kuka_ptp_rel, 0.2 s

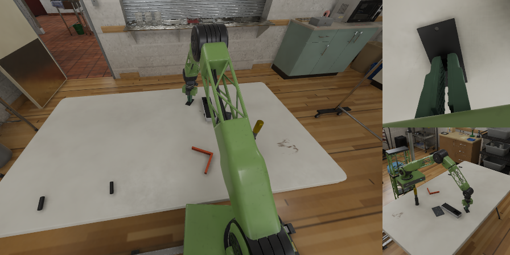R joints -15 56 81 0 43 37, 976 242 3, 1 1 -100, -39 -92 -1, 7. Torso joints 587. Base. Head 2 48. Camera 19 197 747, 67 2 -74, 3 -100 0

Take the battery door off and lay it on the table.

PTP_REL {A1 -0.02, A2 0.01, A3 0.02, A4 -0.07, A5 -0.03, A6 0.08}
GRIP(0.0)
